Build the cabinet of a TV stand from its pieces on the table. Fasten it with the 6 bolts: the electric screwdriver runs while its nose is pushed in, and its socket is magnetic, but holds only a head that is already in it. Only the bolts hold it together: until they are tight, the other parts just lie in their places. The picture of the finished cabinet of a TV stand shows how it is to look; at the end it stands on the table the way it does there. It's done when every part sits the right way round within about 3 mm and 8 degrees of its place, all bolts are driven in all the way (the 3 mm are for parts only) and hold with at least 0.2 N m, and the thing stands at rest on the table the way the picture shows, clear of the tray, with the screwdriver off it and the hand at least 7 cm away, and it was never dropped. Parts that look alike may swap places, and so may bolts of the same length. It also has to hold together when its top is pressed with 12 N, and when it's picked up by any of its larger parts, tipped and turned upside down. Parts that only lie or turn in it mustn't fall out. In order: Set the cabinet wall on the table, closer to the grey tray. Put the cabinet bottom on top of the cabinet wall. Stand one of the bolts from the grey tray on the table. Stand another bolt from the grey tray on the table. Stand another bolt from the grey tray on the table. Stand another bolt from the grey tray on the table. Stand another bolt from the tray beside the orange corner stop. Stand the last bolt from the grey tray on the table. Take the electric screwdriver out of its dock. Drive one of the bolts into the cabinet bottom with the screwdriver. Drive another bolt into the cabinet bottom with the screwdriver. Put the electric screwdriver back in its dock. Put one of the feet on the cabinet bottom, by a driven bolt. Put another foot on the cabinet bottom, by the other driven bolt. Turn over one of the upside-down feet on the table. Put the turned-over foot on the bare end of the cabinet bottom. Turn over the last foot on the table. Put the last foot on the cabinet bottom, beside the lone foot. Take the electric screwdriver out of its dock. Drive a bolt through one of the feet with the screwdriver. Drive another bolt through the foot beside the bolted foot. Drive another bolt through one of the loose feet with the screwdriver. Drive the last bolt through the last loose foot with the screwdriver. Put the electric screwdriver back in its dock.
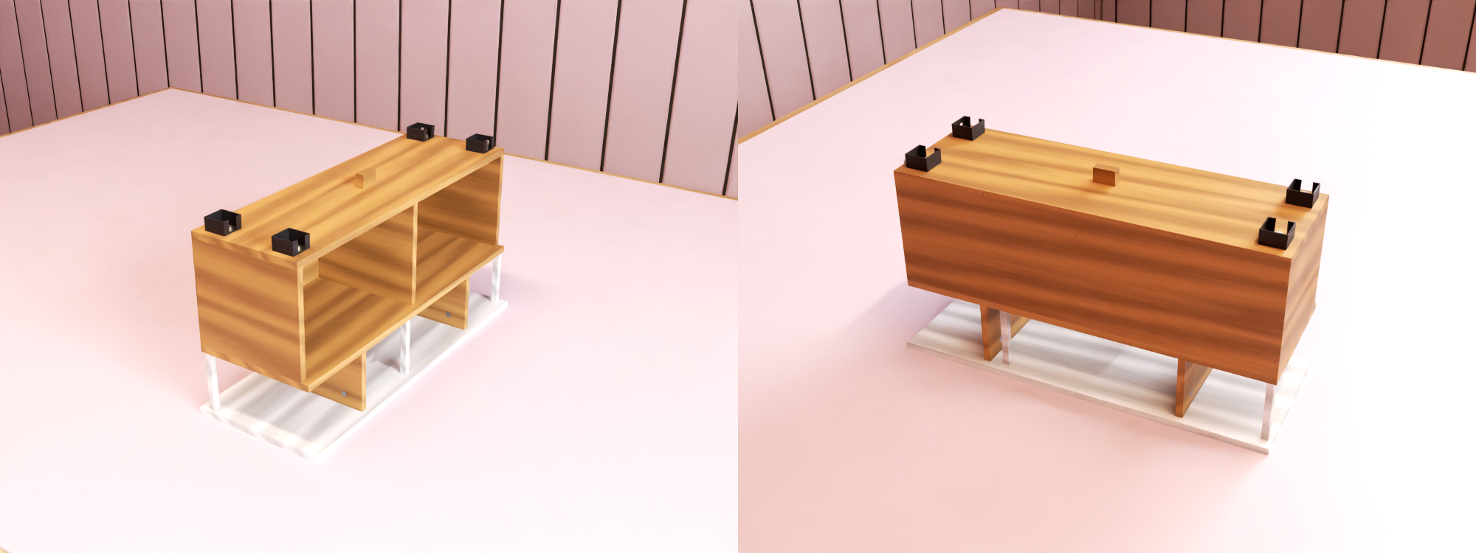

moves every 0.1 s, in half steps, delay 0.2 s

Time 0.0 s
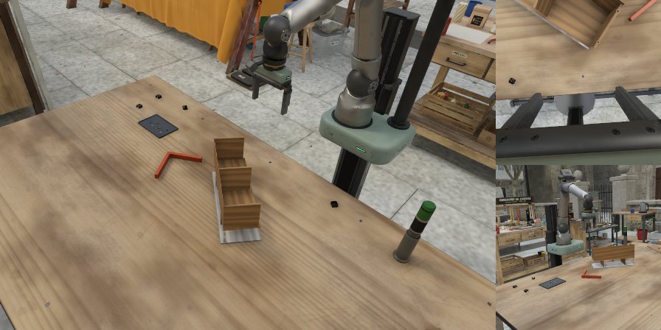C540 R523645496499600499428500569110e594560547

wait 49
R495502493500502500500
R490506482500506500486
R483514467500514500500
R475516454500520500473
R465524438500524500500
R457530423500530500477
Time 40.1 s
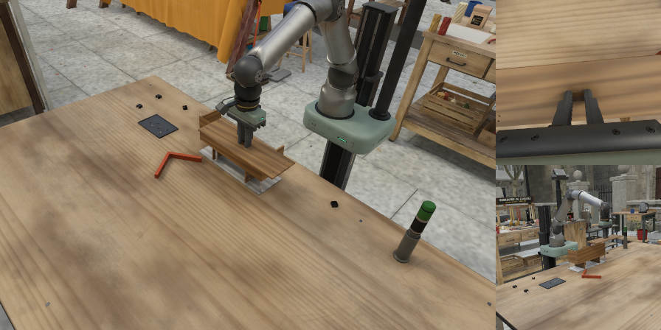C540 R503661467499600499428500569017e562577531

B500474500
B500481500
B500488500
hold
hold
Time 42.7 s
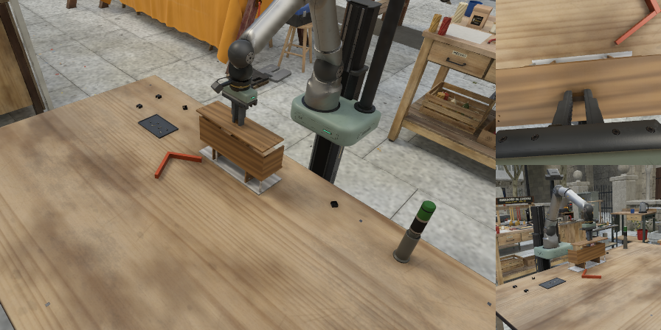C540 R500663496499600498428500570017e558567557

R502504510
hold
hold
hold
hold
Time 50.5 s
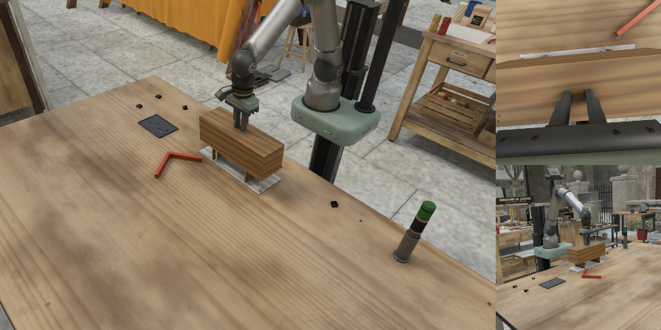C540 R502672502498600499428499570032e557567557

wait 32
R498496500
R498492500
R500486500500500498500
R498480502
R489476506500496498500
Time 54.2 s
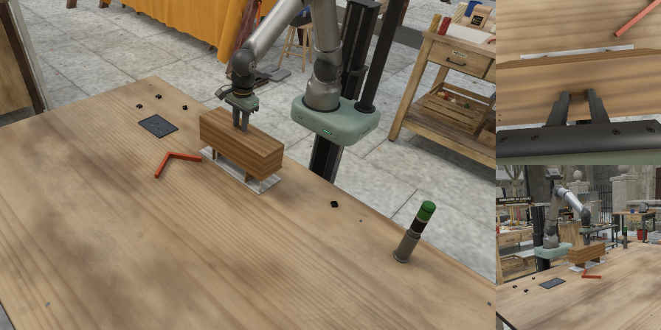C540 R502671502498600499428499570028e558567557

R476476515500492498503
R460478522500486498500
R445482532502482500493
R429490542502476500500
R418496548502472498495
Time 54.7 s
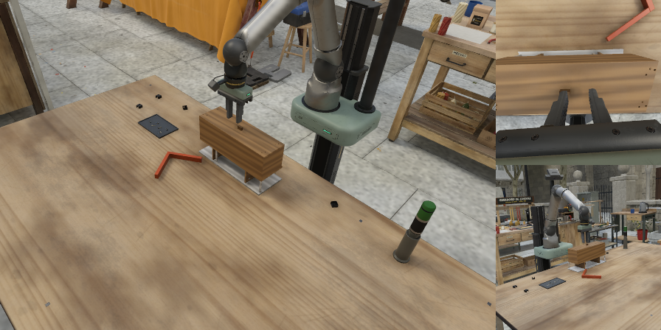C540 R495665506500600499423500563031e556567559

R409500551502470498500
R409502551502470498497
R411506553502470498500
R411514553502470500497
R414522550502470500500
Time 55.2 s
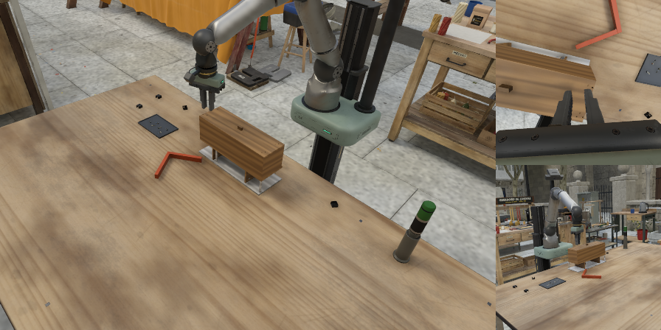C540 R471664520502600502408501540017e544572560

R416528548504470501500
R418536548504472501500
R418542548502472500496
R416546548502472500500
R418546546502472500500
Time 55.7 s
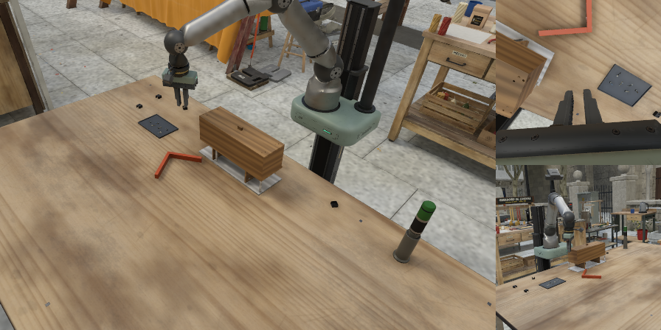C540 R447672534502600505401501512010e527583563

R422544545502474502500
R427540544502476502500
R438534535502480502500
R451528527502484502500
R467518517500488502500
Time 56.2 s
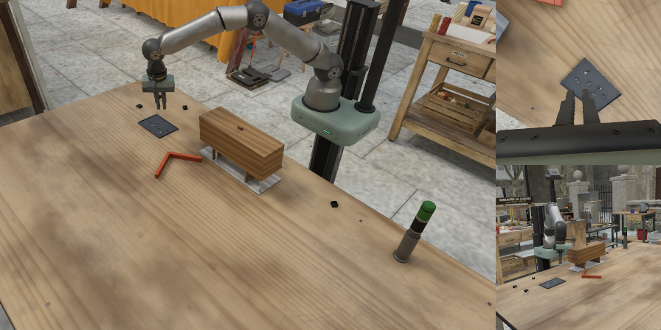C540 R426684547500600507401501487010e510600567

R480510509500494500500
R491504505
hold
hold
hold
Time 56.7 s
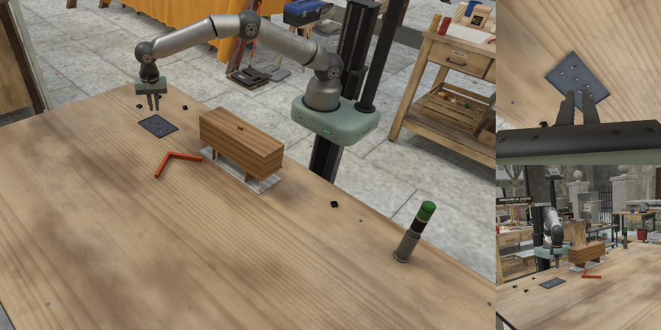C540 R419687550500600507402501480010e504609568

hold
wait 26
R500504498498506500500
R503508496494516499500
R505512497492528501500
R505516497488538500500
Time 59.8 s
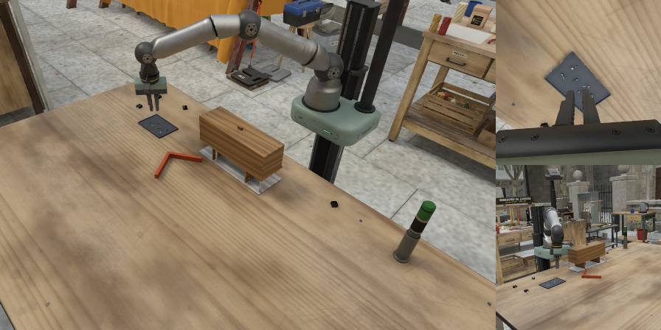C540 R419687550500600507402501482010e504609568

R505520495484546502500
R507526495484554502500
R507526493481560503500
R505526493481560507500
R505524497482560510500
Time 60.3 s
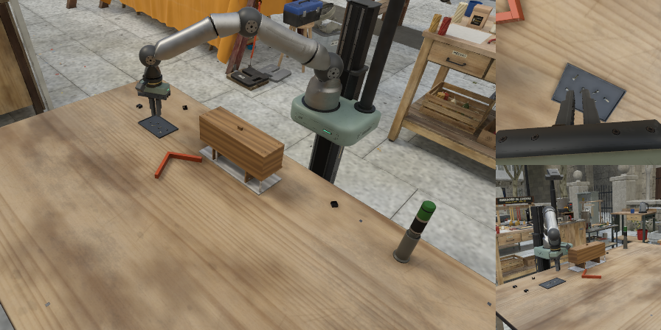C540 R421694548498600493404500526010e505607571

R505526497484560512500
R503526494486558512500
R503522496488552512500
R502518498492544513500
R502512500495534509500
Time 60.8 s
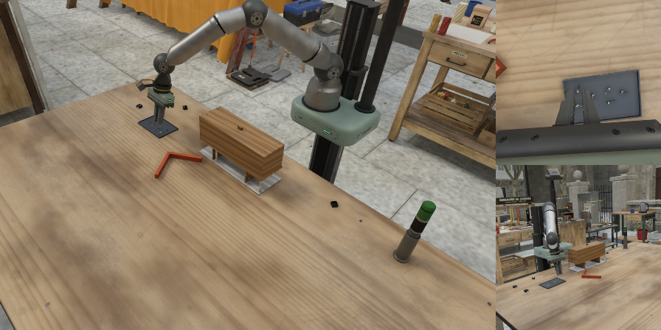C540 R422701547481597483434500575010e509600571

R500510500495522505500
R500506502497514504500
hold
R500500498
hold
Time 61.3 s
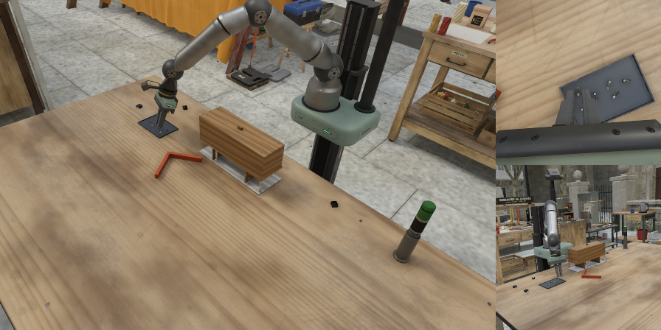C540 R422704547470594485454500589010e512597568

hold
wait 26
R500508500
R500530500
R500546500500498500500
R502534500
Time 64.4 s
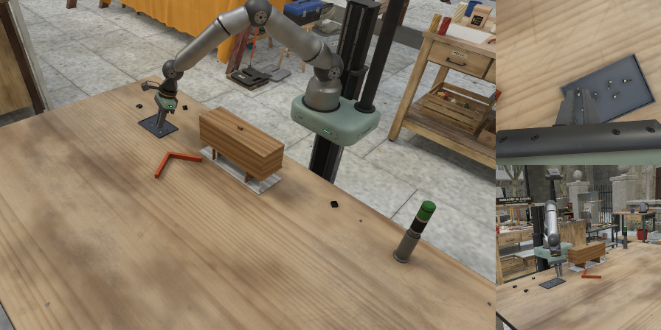C540 R422704547470594485454499589010e512597568

hold
hold
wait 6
R500502500
R500504500
R500504500498498502500
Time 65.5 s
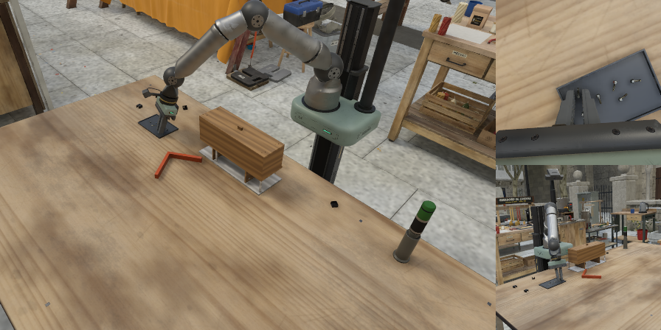C540 R422711547470594485453499588010e510600568

R500504500
R500504500500500500500
R500506498
R500506500
R500508500
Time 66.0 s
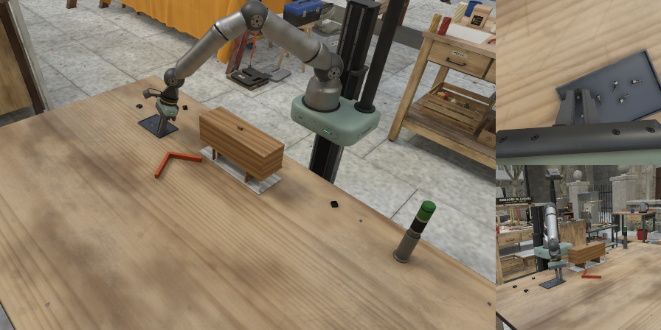C540 R422712547470594484453500588010e509601569

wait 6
R500506500
R500506500500502498500
hold
R500504500
hold
R500504500500500500497
hold
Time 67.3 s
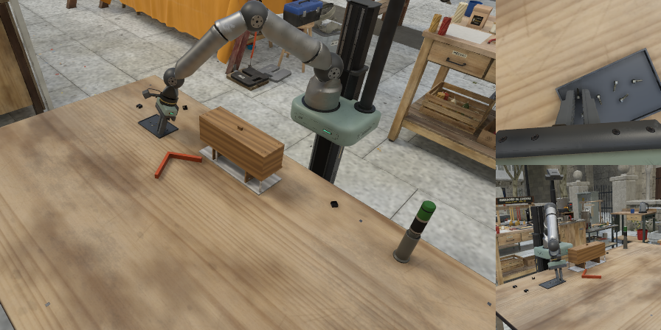C540 R422712547470594484453500589010e509601568

hold
hold
R500506500
hold
R500504500
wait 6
R500506500
hold
hold
hold
hold
hold
Re495502518
hold
hold
hold
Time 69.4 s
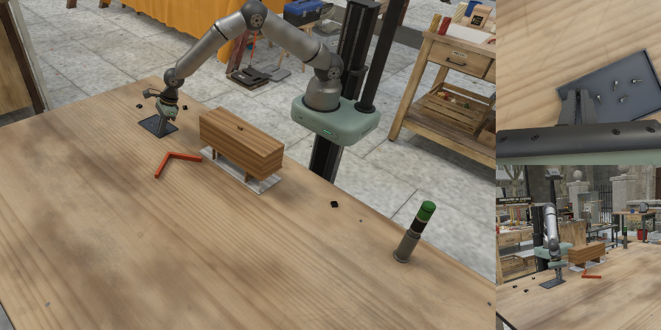C540 R422712547470594484454500589006e509601570

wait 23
R500504500
R500502500
R500498500
R500492500
R502482502500504500500
R506476503500510500500
R509476505500518500500
R515478510500530500500
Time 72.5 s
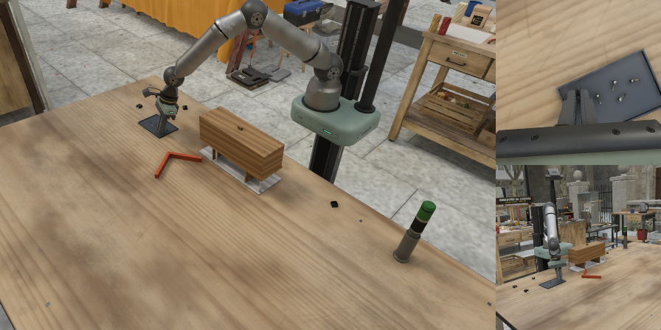C540 R422710547470594485455500589006e510600570

R522482515500542500500
R528486518502552498500
R529494521503556496500
R531498521501558494500
R533500521498558488500
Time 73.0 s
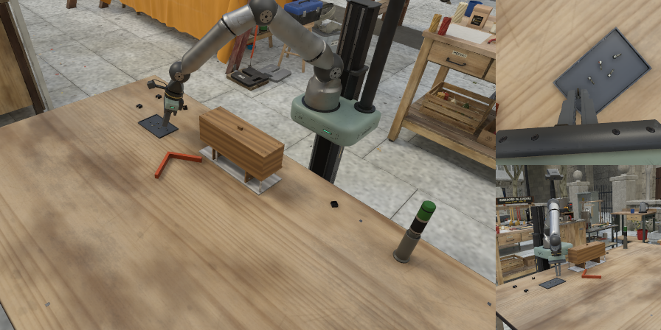C540 R427704551467594496486500599006e517594562

R534502519495556481500
R532504517492552474500
R535504511487548468500
R533504509481546465500
R533504507475544464500
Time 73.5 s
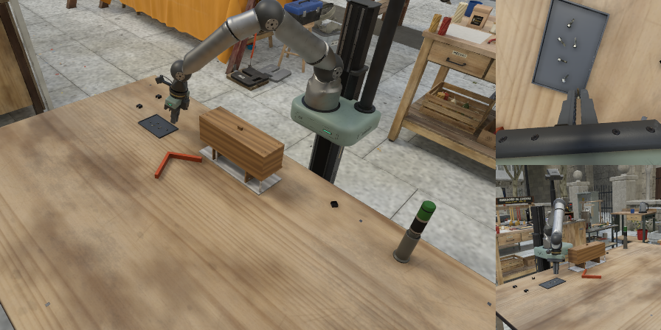C540 R436704556482598507539501592006e520595552

R534504505471540463500
R534504503467536465500
R534504503461528466500
R534504505457522465500
R535506507453514465500
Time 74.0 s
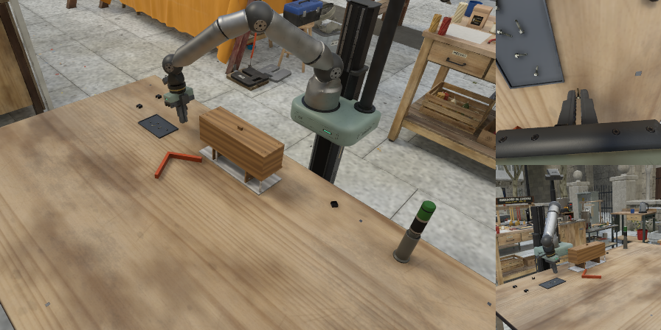C540 R446705558516597483573500568006e512599563

R537504508451506464500
R537504508452502467500
R533504507456500469500
R527504506463500474500
R519506505470500481500
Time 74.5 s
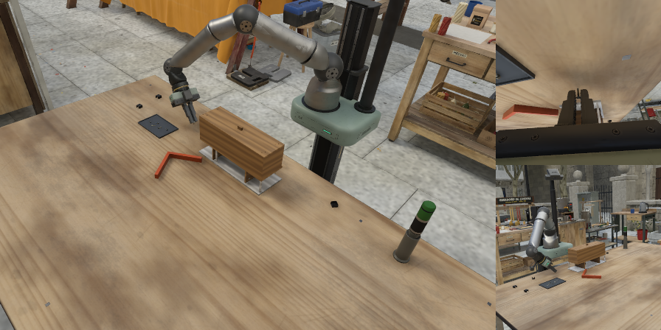C540 R456706560541571443581501559006e502609582

R512506504482500487500
R506506503491500493500
R504504501
R502502500498500500500
hold
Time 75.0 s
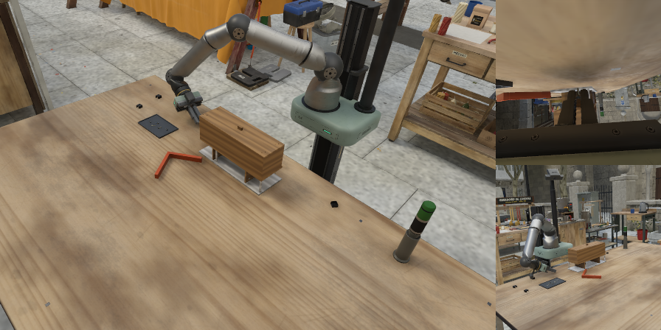C540 R460708561550550429581501559006e497620591

hold
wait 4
R500504500
R500510500
R500512500
hold
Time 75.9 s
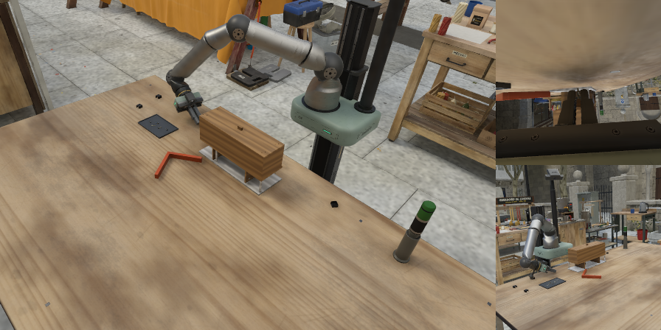C540 R461708561551548429581501558006e497620592

R500502500
hold
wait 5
R500504500
R500506500
hold
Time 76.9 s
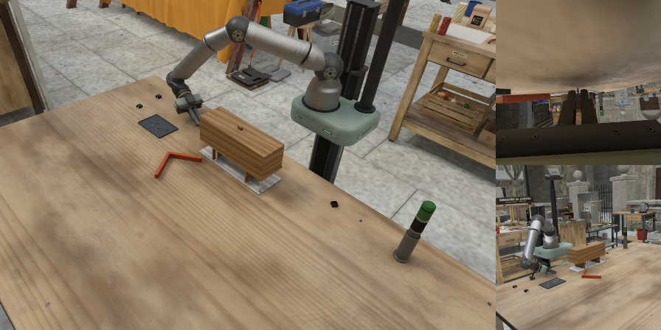C540 R461710561551548429581501558006e497622592

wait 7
R500502500
R500504500
hold
hold
hold
hold
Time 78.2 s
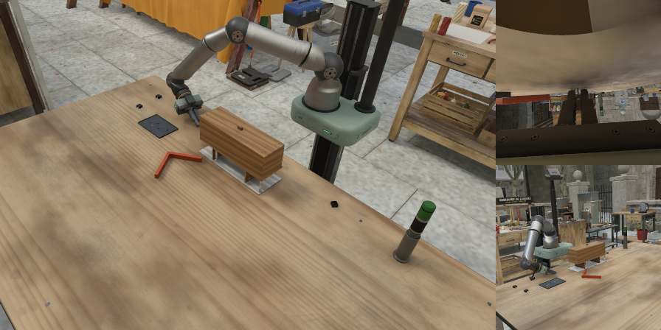C540 R461711561551548428581501559007e497622592

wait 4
R500502500500500500503
hold
hold
R500500500502500500507
hold
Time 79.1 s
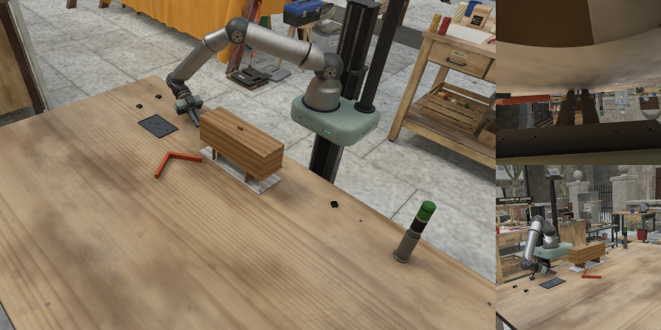C540 R461711561551548428581501559009e496623592

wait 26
R500498500
R500494500
R500492500498500500500
R500488500
R498480500502500502500
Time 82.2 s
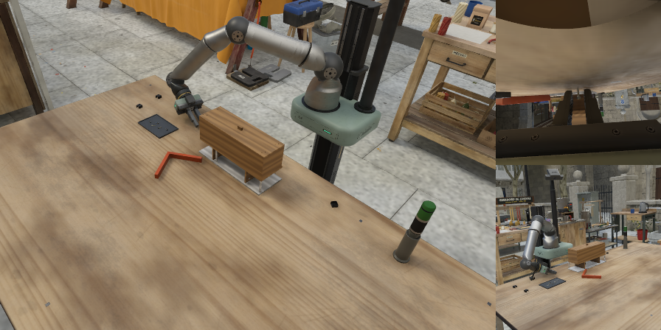C540 R461711561551548429581501559016e497622592

R496476499507500507500
R490478497515500510500
R484482496524500516500
R479488495533500523500
R475494494538500528503
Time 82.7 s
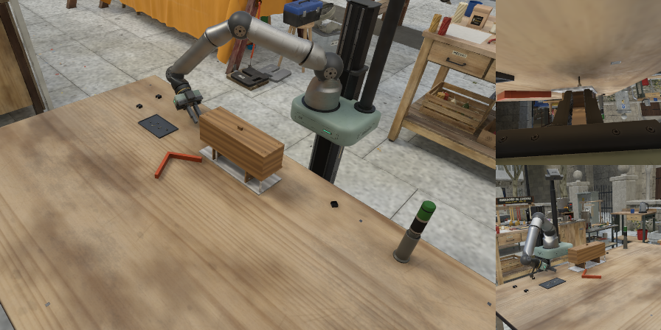C540 R460706561548554431581502559016e499616590

R469500493546500531500
R466504495550502534497
R466506495551502536500
R464506497551504536497
R464504497552506534500
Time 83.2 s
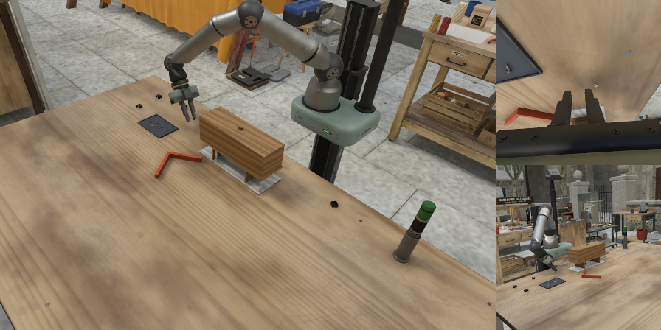C540 R452704559529587459581501559016e508601575

R464502497552506534500
R460500494550508532500
R457498492545510527500
R453498487537512522500
R454498483530512517503
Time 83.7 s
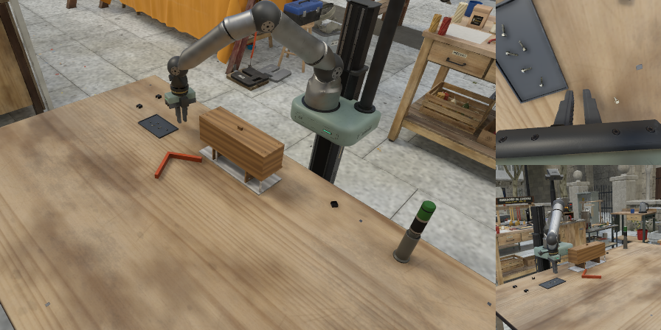C540 R442705558497600504584500554013e519597551

R458498482523512511500
R466498483513510506497
R476500486506508503500
R485500492
R492500497500502500500
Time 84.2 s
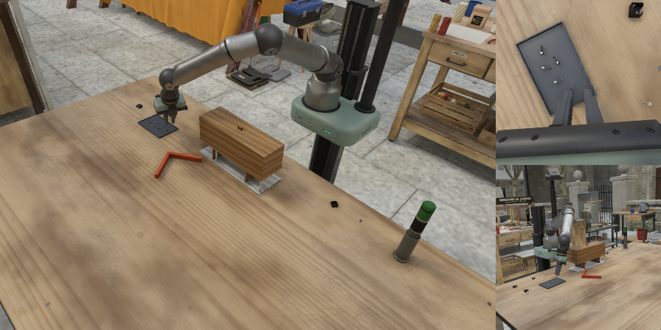C540 R430704553486594530589499545014e520609536

hold
hold
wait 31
R500502500
R500518500500502500500
R500542500500506500500e488522500
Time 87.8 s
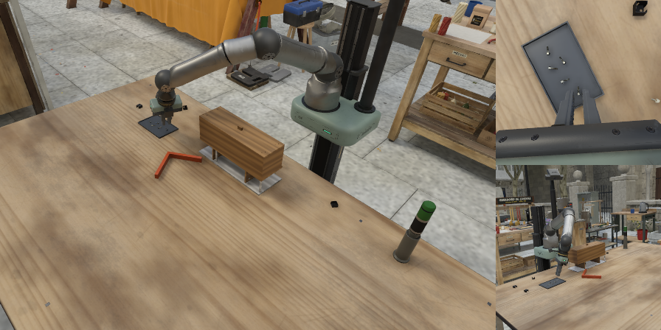C540 R428704552486594531590499543012e519611536

R498544500500506500500
R498520500500504500500
R500504500
hold
R500500500
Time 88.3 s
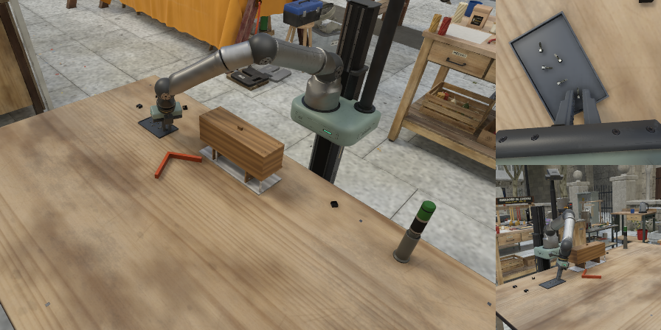C540 R428711552488594531592499539012e516616535

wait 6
R500502500
R500504500500500502500
R500506500
R500504500
R500506500
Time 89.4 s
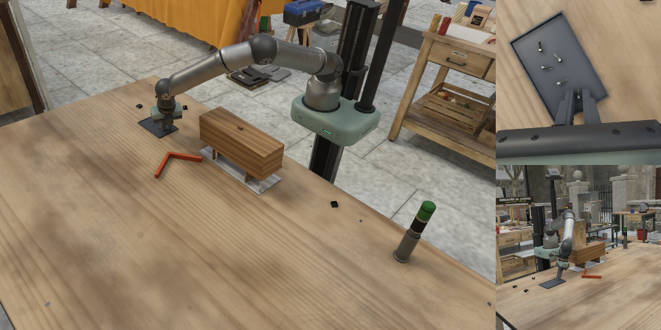C540 R428712552487594531592500539012e516616535

R500508500500500500497
R500508500500500500508
R500508500500500500497
R502506500500500498497
hold
R500506500500500500500
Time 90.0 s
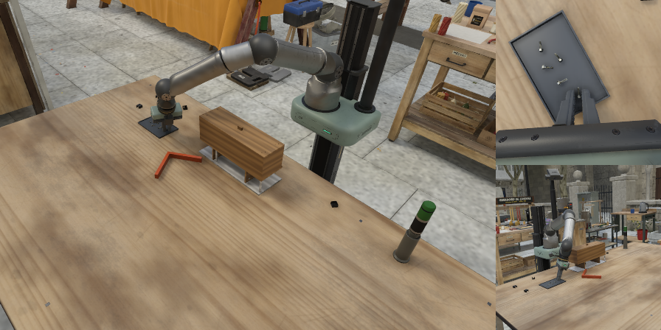C540 R428712552486594531592500539009e516616535

hold
hold
R502504500
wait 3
R500506500
hold
hold
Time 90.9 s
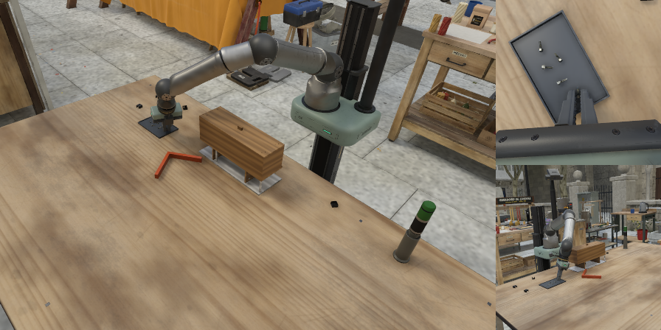C540 R428712552486594531592500539006e516616535

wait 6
Re494492513
hold
hold
hold
hold
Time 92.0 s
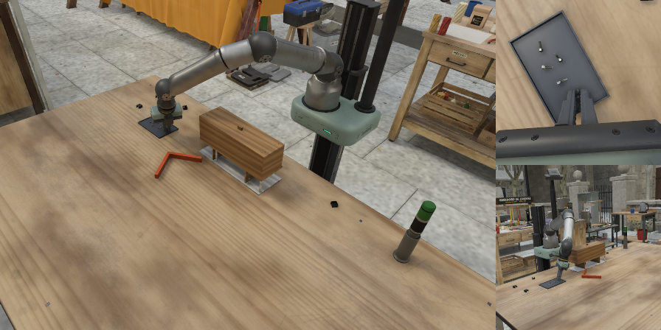C540 R428712552487594531592500539006e516615537

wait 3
R502504500
R502502500
R502496500
R502490502498500498500
R506480503494500497500
R511476506489502494500
R521476511479502491500
R530480517470502487500
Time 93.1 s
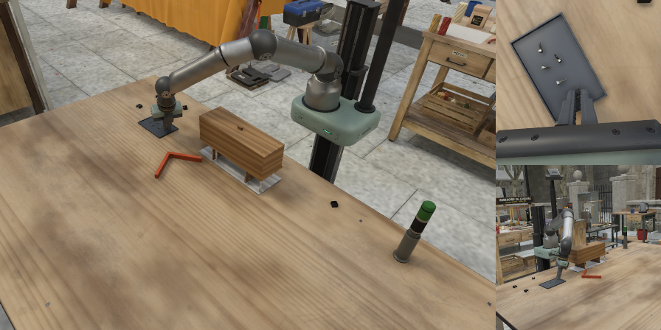C540 R429709552488595530592500539006e516612538

R539484520460504484500
R548492519450506480500
R551496522445506478500
R555498524442504479500
R555500526440504479500
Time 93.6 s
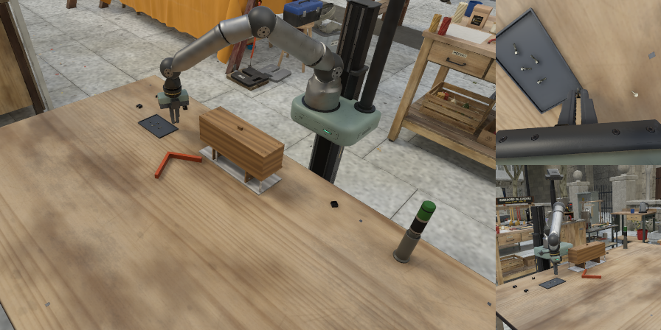C540 R438705557501600498593500536006e514599556

R555502526440506479500
R555502526440506479500
R553502526442504481500
R547506525446504484500
R541510522452504485500
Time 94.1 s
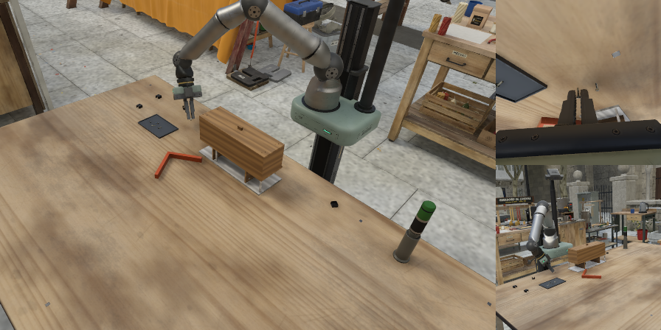C540 R453705564518582446595500531006e509597585

R534510519461504488500
R522510515473504492500
R513510508484502496500
R506508503492500497500
R504506503
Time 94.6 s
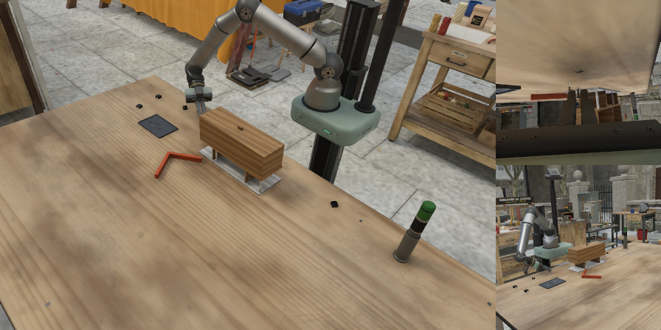C540 R463707570523552418596501528006e505607604

hold
R500500500
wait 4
R500502500
R500508500
R498512500
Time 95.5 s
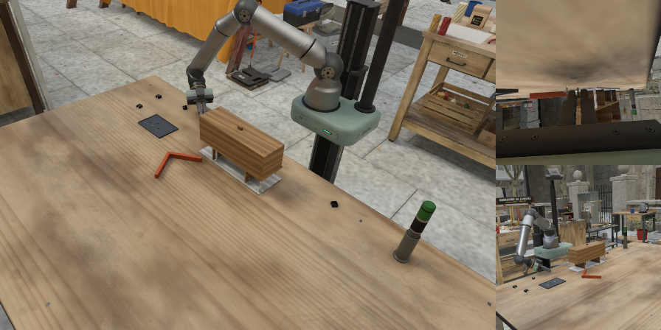C540 R464708570524549416596501527006e504609606

hold
hold
hold
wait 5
R500504500
R500506500
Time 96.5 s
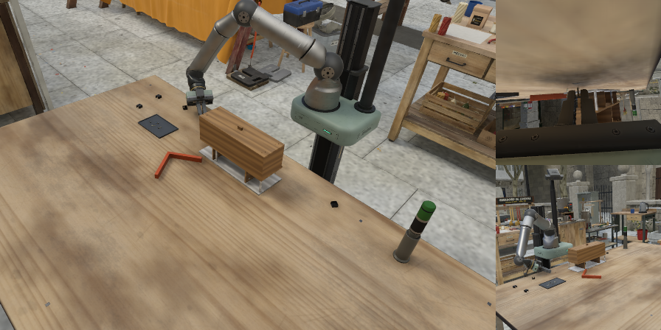C540 R464710570524549416596501527006e503610606

R500506500
hold
hold
hold
hold
hold
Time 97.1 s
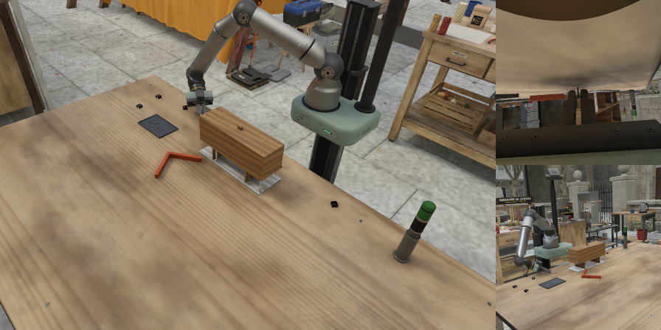C540 R464711570524548416596501528006e503611606

hold
hold
R500502500502500500503
hold
R500502500500500500500
hold
R500500500500500500507
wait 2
